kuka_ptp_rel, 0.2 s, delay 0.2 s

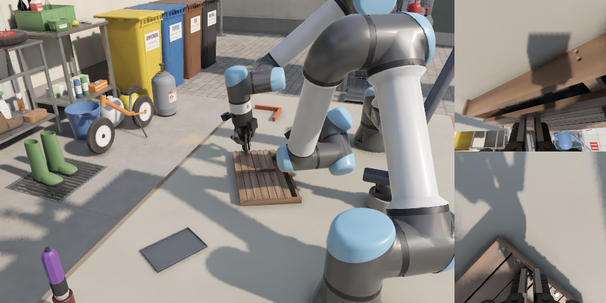R joints 22 20 112 124 98 42, 490 -139 816, -8 -17 -98, -33 -93 19, 6. L joints 60 35 121 194 121 34, 360 -110 811, 71 -20 -68, 26 97 -1, 8. Camera 72 1046 1454, 34 -82 -47, -93 -38 -2

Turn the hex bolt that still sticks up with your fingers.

R: GRIP(0.0)
L: GRIP(8.5)
